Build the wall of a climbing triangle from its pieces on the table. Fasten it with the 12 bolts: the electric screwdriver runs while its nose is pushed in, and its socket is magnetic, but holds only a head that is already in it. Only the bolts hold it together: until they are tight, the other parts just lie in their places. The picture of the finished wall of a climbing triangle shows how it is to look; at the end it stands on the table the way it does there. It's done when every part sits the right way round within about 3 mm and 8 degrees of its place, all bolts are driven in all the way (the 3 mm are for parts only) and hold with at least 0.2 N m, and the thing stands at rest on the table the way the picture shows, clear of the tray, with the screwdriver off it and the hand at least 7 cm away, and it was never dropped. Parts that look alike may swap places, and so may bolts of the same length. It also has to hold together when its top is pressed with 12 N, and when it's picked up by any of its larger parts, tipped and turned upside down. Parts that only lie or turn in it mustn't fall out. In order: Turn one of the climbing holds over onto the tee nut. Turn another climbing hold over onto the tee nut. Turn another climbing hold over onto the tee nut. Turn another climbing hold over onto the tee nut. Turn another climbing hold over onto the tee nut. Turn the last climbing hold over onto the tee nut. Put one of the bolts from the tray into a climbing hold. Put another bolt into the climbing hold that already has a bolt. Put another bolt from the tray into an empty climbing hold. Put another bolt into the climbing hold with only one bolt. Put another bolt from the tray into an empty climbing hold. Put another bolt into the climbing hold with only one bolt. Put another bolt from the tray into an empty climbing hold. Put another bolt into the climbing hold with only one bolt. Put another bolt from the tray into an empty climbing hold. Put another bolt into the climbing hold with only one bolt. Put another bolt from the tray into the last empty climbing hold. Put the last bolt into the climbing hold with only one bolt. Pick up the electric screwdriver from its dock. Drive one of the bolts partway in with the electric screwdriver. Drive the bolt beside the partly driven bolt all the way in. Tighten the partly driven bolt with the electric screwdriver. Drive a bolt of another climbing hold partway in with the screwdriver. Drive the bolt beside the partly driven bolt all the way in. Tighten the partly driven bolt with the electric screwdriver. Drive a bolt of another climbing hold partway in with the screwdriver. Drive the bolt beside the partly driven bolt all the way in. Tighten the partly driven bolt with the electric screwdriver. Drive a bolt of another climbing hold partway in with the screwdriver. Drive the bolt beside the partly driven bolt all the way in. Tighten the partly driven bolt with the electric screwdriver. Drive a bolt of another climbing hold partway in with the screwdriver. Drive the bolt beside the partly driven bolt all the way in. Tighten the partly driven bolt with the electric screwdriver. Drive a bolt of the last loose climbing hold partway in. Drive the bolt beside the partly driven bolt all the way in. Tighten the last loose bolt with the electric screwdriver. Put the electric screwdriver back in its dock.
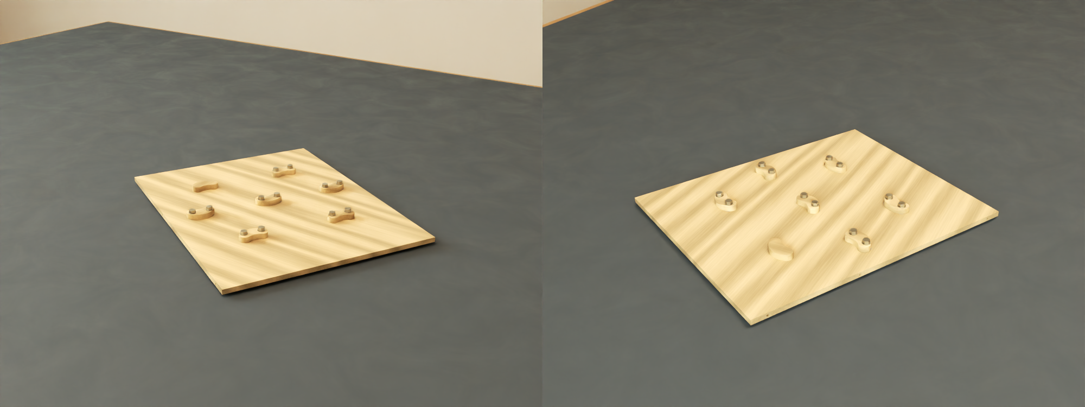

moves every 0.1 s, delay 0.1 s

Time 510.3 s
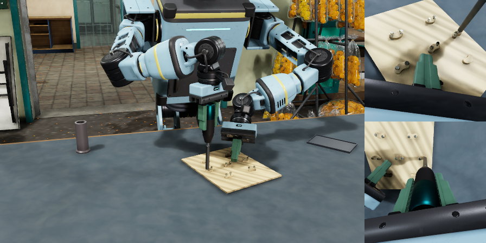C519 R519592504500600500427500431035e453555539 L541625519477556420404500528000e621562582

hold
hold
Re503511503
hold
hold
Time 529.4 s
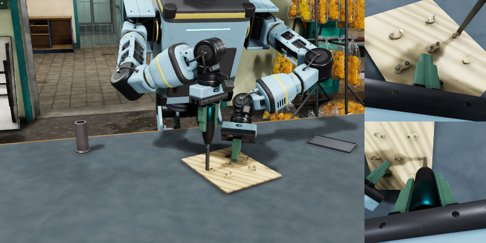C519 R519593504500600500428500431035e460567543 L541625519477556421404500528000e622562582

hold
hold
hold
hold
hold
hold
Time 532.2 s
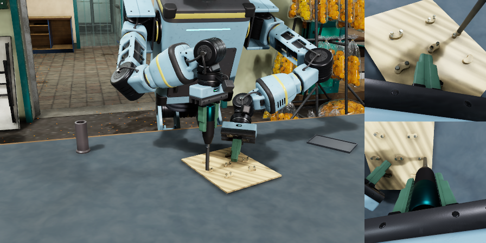C519 R519593504500600500428500431035e460567543 L541625519477556421404500528000e622562582

hold
hold
hold
hold
hold
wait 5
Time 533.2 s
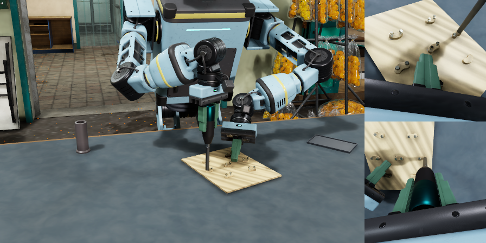C519 R519593504500600500428500431035e460567543 L541625519477556421404500528000e622562582

hold
hold
hold
hold
hold
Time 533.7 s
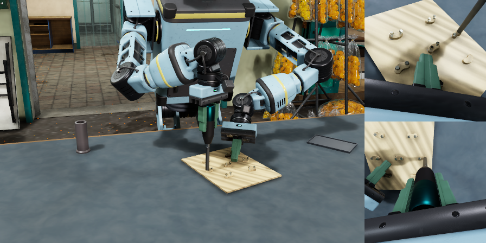C519 R519593504500600500428500431035e460567543 L541625519477556421404500528000e622562582

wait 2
R500504499
R500501499
R499498499e497496498
R500494500e496491497
R501489499e497487495
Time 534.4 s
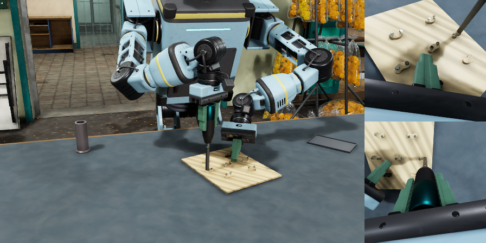C519 R519592504500600500428500431035e460566543 L541625519477556421404500528000e622562582

R503482497e500481493
R506482495e503479492
R509482490e507475492
R512485486e510474492 L501507501
R514490484e513475494
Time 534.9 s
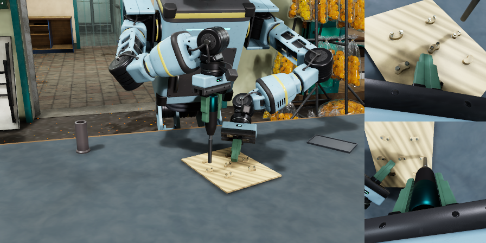C519 R522584501500600500428500431035e462553538 L541625519477556421404500528000e621562582

R514498484e514479496
R513504485e514483498 L501506501
R511510487
R509510489e511494500
R506509493
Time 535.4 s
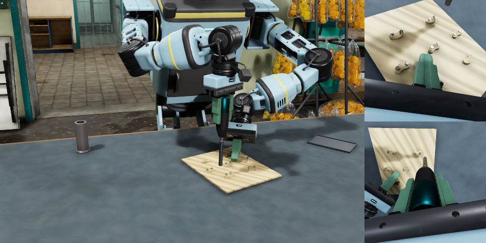C519 R528584493500600501428500431035e468547538 L541625519477556421404500528000e621562582

R504504496
L501507501
hold
L501506501
hold
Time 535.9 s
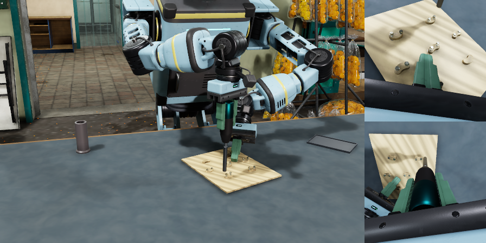C519 R530587491500600500428500431035e470546538 L541625519477556421404500528000e621562582

hold
hold
hold
hold
hold
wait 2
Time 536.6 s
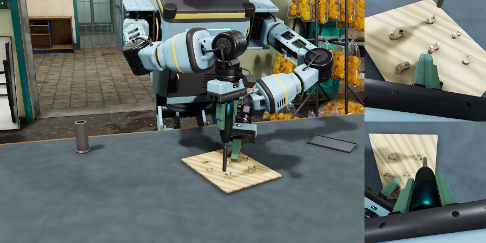C519 R530587491500600500428500431035e470546538 L541625519477556421404500528000e621562582

hold
hold
hold
R501501501
R503503504
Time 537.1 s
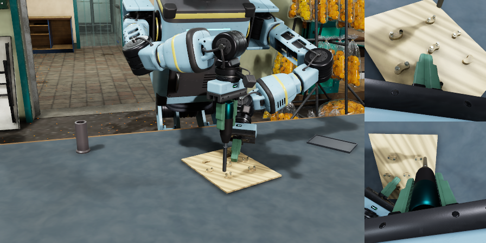C519 R530587492500600500428500431035e470546538 L541625519477556421404500528000e621562582

R504504506
R504503506
R503502504
R502502502
R502502501
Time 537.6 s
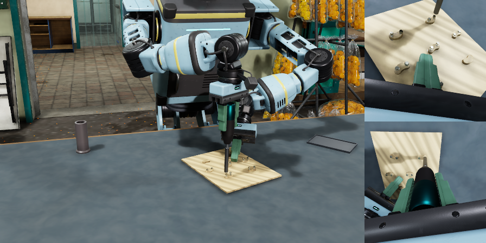C519 R532589494500600500428500431035e470548538 L541625519477556421404500528000e621562582

R501502500
R500502500
R500502500
hold
R500501499
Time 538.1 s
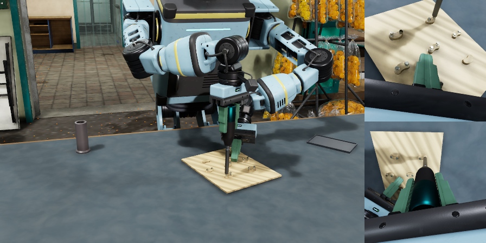C519 R532590494500600500428500431035e470549538 L541625519477556421404500528000e621562582

hold
R500501500
hold
hold
Re509517506
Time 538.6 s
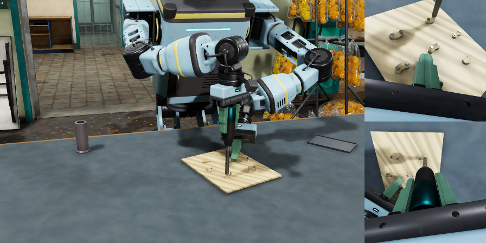C519 R532591494500600500428500431035e470549538 L541625519477556421404500528000e621562582

hold
hold
R500500499
hold
R499499499
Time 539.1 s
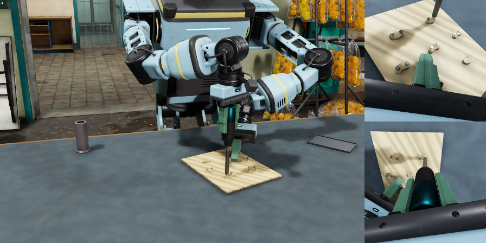C519 R532591494500600500428500431035e473553540 L541625519477556421404500528000e621562582

hold
hold
R500500499
hold
hold
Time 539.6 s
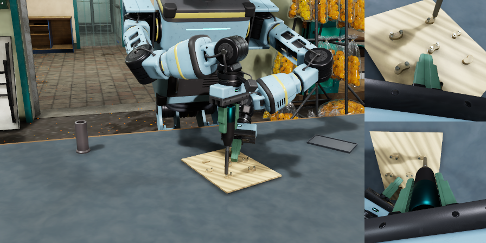C519 R532590494500600500428500431035e472553540 L541625519477556421404500528000e621562582

hold
hold
Re504507502
hold
hold
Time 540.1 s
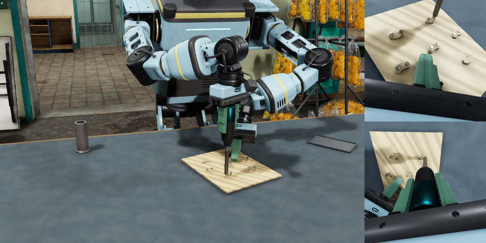C519 R532590494500600500428500431035e473555540 L541625519477556421404500528000e621562582

R499501499
R499503499
hold
R500504499
R500505499
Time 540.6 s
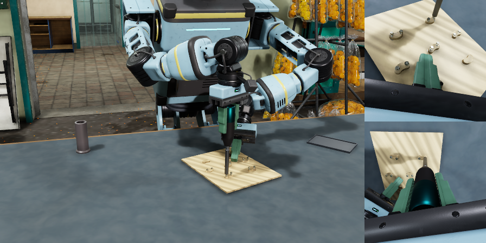C519 R532591494500600501428501431035e473555540 L541625519477556421404500528000e621562582

hold
R499504499
R499504499
R499505499
R499505499500500501500
hold
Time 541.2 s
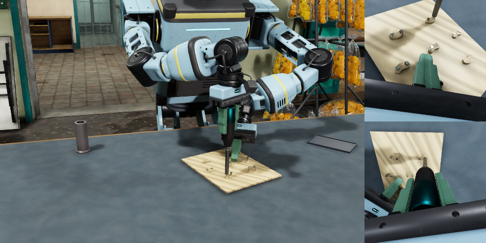C519 R532591494500600501428501431035e473555540 L541625519477556421404500528000e621562582

hold
hold
R499505499
hold
hold
hold
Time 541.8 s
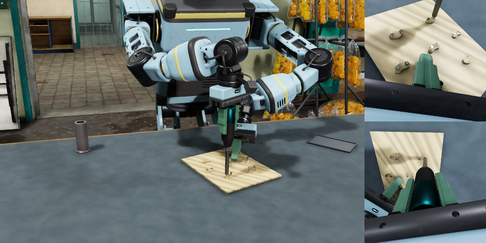C519 R532591494500600501428501431035e473555540 L541625519477556421404500528000e621562582

hold
Re509515507
hold
hold
R498504499
R498505499
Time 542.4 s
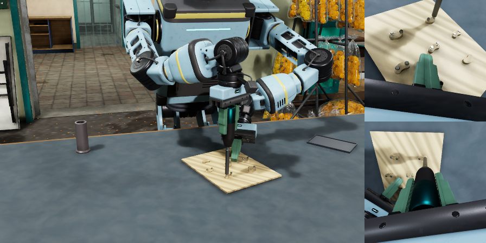C519 R532591494500600501428501431035e476559542 L541625519477556421404500528000e621562582

R497505499
hold
R497505498
hold
hold
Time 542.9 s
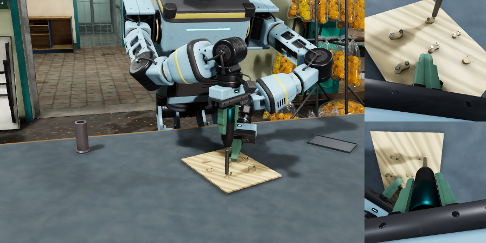C519 R532591494501600501428501431035e475559542 L541625519477556421404500528000e621562582

hold
R499505499
R501506500 L501507500
hold
R500505499
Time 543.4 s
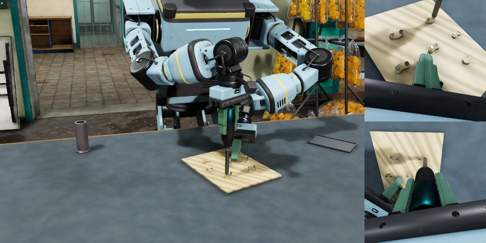C519 R532591494500600500428500431035e476559542 L541625519477556420404500528000e621562582

R499504499
hold
R499505499
hold
Re507509505
hold
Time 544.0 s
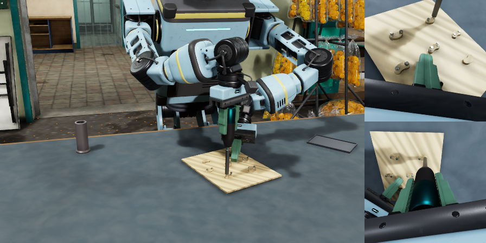C519 R532591494500600500428500431035e477560543 L541625519477556420404500528000e621562582

hold
R498505499
hold
R497505498
R497505498
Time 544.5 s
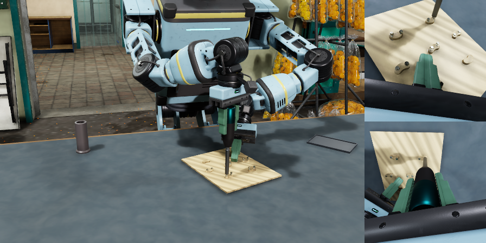C519 R532591494501600501428501431035e477561543 L541625519477556420404500528000e621562582

hold
R497505499
hold
hold
R500506499
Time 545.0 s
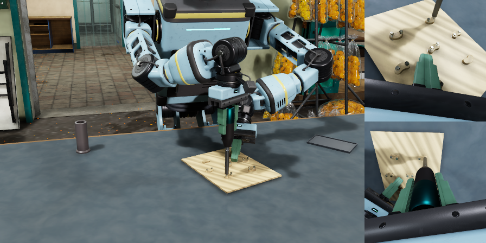C519 R532591494502600501428502431035e477561543 L541625519477556420404500528000e621562582

R501506499
hold
hold
R499505499
hold
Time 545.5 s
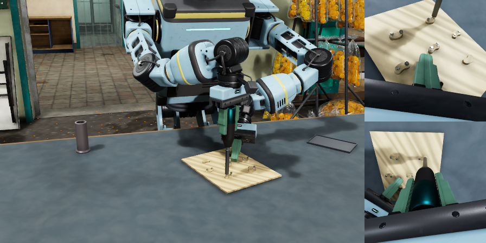C519 R532591494500600501428501431035e478560543 L541625519477556420404500528000e621562582

hold
hold
Re506508505
hold
hold
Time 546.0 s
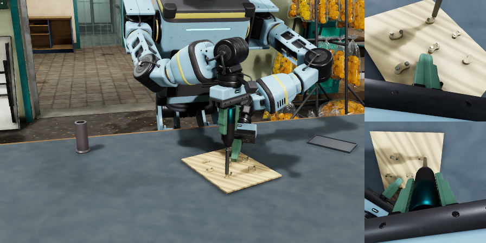C519 R532591494500600501428501431035e479561544 L541625519477556420404500528000e621562582

R499503499
R499500499 L501507501
R499498499
R499499499
hold
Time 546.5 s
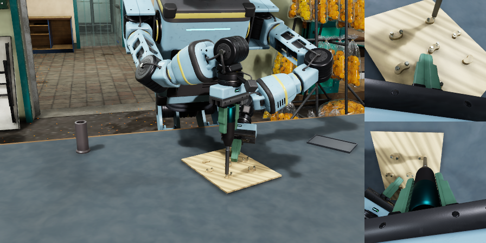C519 R532591494500600501428501431035e479562544 L541625519477556420404500528000e621562582

hold
L501506501
hold
hold
L501507501
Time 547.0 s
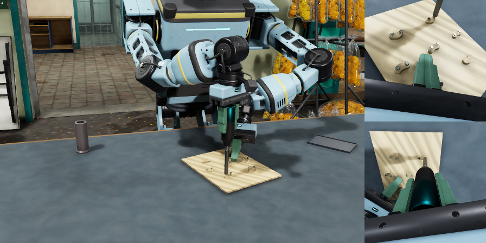C519 R532590494500600501428500431035e479561544 L541625519477556421404500528000e621562582

hold
hold
R500499500
hold
hold
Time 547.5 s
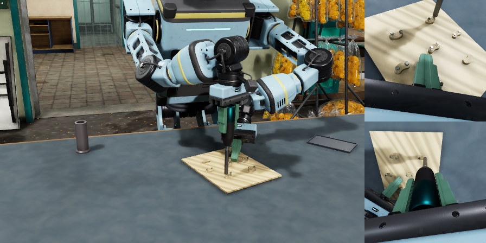C519 R532590494500600501428500431035e479561544 L541625519477556420404500528000e621562582

hold
R501499499
hold
hold
R500500500
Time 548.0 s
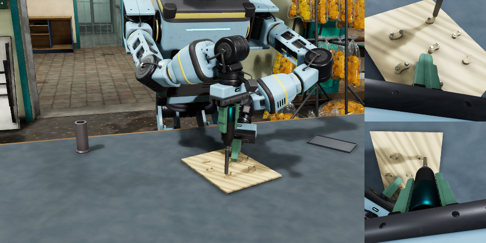C519 R532590494500600501428500431035e480561544 L541625519477556420404500528000e621562582

hold
hold
hold
R500501499
R500504499
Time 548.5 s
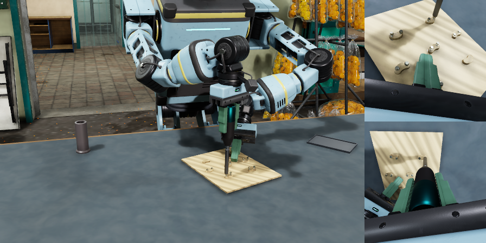C519 R532590494500600501428500431035e480561544 L541625519477556420404500528000e621562582

R500505500
R500506499
hold
hold
R500505499
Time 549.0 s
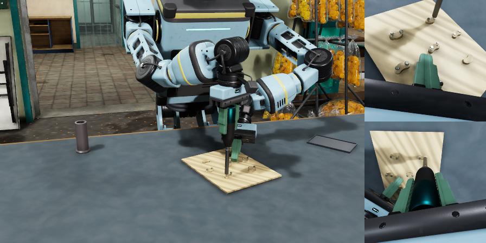C519 R532591494500600501428501431035e480562544 L541625519477556420404500528000e621562582

hold
hold
hold
R499505499
hold
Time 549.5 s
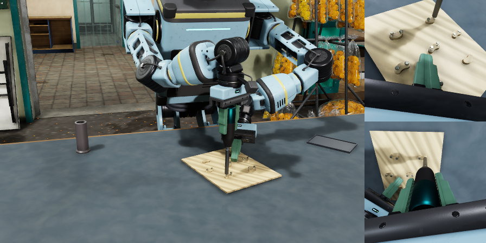C519 R532591494500600501428500431035e480562544 L541625519477556420404500528000e621562582

hold
hold
hold
hold
Re510510507
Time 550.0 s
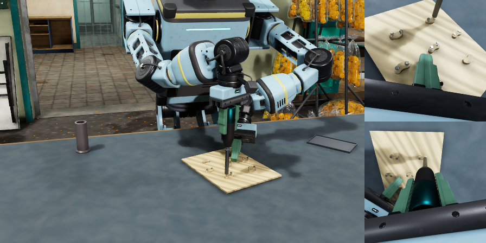C519 R532591494500600501428501431035e479562544 L541625519477556420404500528000e621562582

hold
R500506499
hold
R499501499 L501506500
R499497499
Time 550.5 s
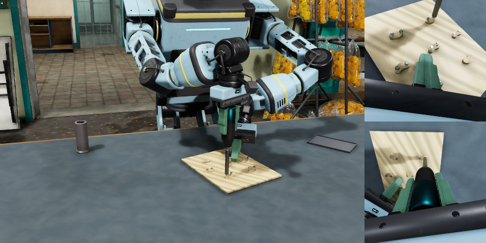C519 R532591494500600501428500431035e482564546 L541625519477556421404500528000e621562582

L501507500
R500500499
R500500499 L501506501
hold
hold
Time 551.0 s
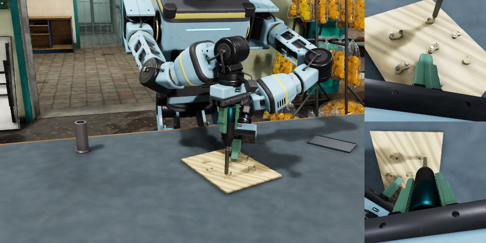C519 R532591494500600501428500431035e482564545 L541625519477556421404500528000e621562582

hold
Re494496497
hold
hold
hold
